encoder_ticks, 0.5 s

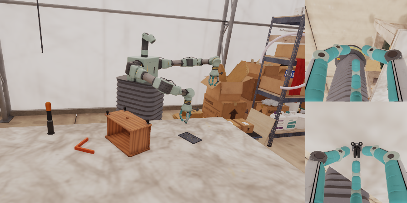R joints 79 17 -103 89 -126 88 -15, 489 -46 25, -1 0 -100, -43 -90 1, 28, tips 0 -22 146, 19 11 147, -19 11 147. L joints 94 54 -81 63 -138 126 -46, 557 487 253, 0 0 -100, 98 -19 0, 27, tips 0 21 146, 18 -11 146, -18 -11 146. Torso joints 358. Base. Camera 996 -1610 705, -45 84 -31, 87 49 6
2948,2243,874,3066,614,3044,1874,28,0,-22,146,19,11,147,-19,11,147,3112,2668,1122,2769,482,3479,1519,27,0,21,146,18,-11,146,-18,-11,146,358,0,0,2048

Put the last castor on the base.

2940,2242,872,3060,610,3037,1875,26,0,-21,146,17,10,147,-17,10,147,3112,2668,1122,2769,483,3478,1519,27,0,22,147,18,-11,146,-18,-11,146,358,0,0,2048
